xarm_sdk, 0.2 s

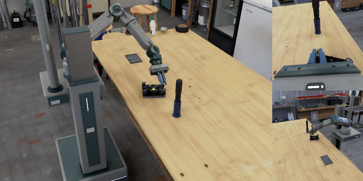R -210 -478 95, -81 3 -58, 4 100 0, 11. Base. Camera -1564 210 1006, 79 -30 -54, -36 -93 -1
arm.set_servo_cartesian([-210.2, -477.9, 95.1, 179.7, -54.6, 178.1])
arm.set_gripper_position(83)
base.move(0.0, 0.0, 0.0)

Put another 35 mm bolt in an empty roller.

arm.set_servo_cartesian([-210.2, -478.0, 89.9, 179.7, -54.6, 178.1])
arm.set_gripper_position(0)
